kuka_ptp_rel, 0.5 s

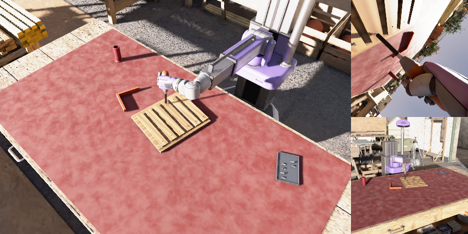R joints 0 98 165 -77 -95 -13, 644 -211 166, -64 -76 -12, 76 -61 -22, 0, tips 36 65 102, 19 31 73, 5 29 74, -8 26 69, -20 27 69. Torso joints 400. Base. Camera 1391 502 1092, -48 -41 -77, -64 77 0

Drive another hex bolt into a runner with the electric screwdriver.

PTP_REL {A1 0.29, A2 0.03, A3 0.1, A4 0.04, A5 0.27, A6 -0.10}
SET_middle({middle_x 0.0, middle_y -0.9, middle_z 0.2})
